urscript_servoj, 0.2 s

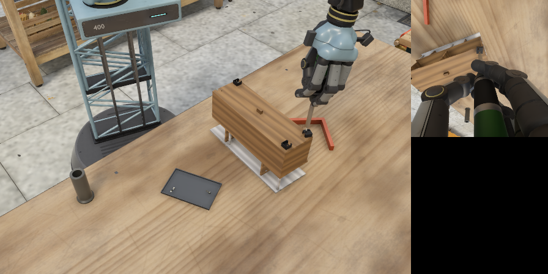R joints -37 46 -17 67 2 71 34, 803 336 1063, 3 -18 -98, 98 -16 6, 20, tips 0 -17 176, 30 -6 173, 0 26 178, -30 -5 174. Torso joints 504. Base. Camera 1377 -184 1638, -65 28 -71, 39 92 0
servoj([-0.6401, 0.8043, -0.2895, 1.1616, 0.0277, 1.2429, 0.5901])
rq_move(222)
set_thumb([0.000, -0.017, 0.176])
set_index([0.030, -0.006, 0.173])
set_middle([0.000, 0.026, 0.178])
set_ring([-0.030, -0.005, 0.174])
set_torso([0.504])
set_base([0.000, 0.000, 0.0000])

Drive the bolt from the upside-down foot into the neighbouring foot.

servoj([-0.6323, 0.8035, -0.3050, 1.1514, 0.0484, 1.2630, 0.6510])
rq_move(247)
set_thumb([0.000, -0.005, 0.171])
set_middle([0.000, 0.005, 0.170])
set_base([0.000, 0.000, -0.0002])
